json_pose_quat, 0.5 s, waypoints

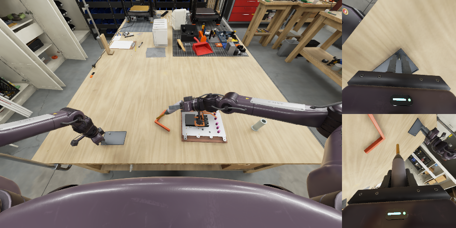R 522 -13 230, 29 83 -49, -64 54 54, 36. L 403 435 25, -1 0 -100, 70 72 0, 14. Base. Head 0 55. Camera 127 1 727, 57 0 -82, 0 -100 0
{"right": {"position": [0.522, -0.013, 0.230], "rotation": [0.293, -0.240, 0.828, 0.413], "gripper": 0.036}, "left": {"position": [0.403, 0.435, 0.025], "rotation": [0.003, -0.377, -0.926, 0.002], "gripper": 0.014}, "base": [0.000, 0.000, 0.000], "head": [-0.002, 0.959]}

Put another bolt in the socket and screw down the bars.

{"right": {"position": [0.522, -0.013, 0.231], "rotation": [0.292, -0.241, 0.829, 0.412], "gripper": 0.000}, "left": {"position": [0.403, 0.436, 0.020], "rotation": [0.002, -0.376, -0.926, 0.002], "gripper": 0.000}, "base": [0.000, -0.001, 0.000]}
